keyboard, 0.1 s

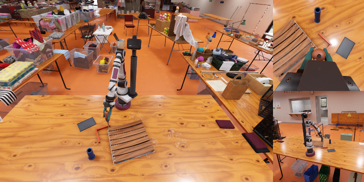R -199 786 650, -19 91 -38, -90 0 44, 34. Camera 979, 3 62 78, 100 -5 0

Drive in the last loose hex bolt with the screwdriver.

> r1 x34
